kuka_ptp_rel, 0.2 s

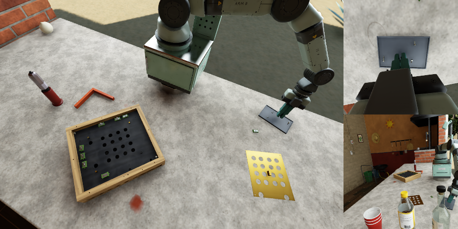R joints -106 74 -12 61 -9 51 114, -32 569 32, 33 -3 -94, -11 -99 0, 6. Camera 604 231 644, -51 -19 -84, -44 89 6

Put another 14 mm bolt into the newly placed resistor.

PTP_REL {A1 0.22, A2 -1.87, A3 1.64, A4 4.75, A5 -5.34, A6 -6.05, A7 -5.76}
GRIP(0.3)
